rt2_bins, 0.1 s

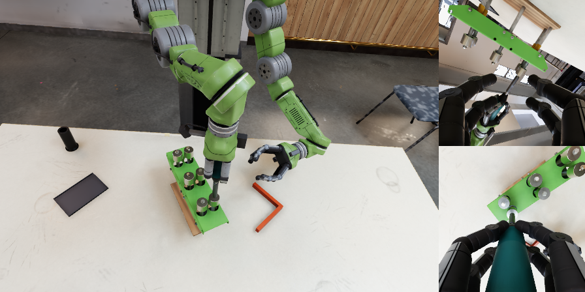R 585 49 1062, 0 -1 -100, -99 10 0, 7, tips 19 -11 146, 18 12 145, -18 12 145, -18 -12 145. L 458 186 916, 50 -87 0, 75 43 -50, 42, tips 18 29 147, 18 -29 147, -18 -29 146, -18 29 147. Base. Camera 970 25 1591, -66 4 -75, -2 100 7

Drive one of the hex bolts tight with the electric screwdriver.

0 128 128 128 128 128 128 255 128 128 128 128 128 128 128 128 128 128 128 128 128 128 128 128 128 128 171 128 128 128 128 128 128 128 128 128 128 128 128 128 128 128
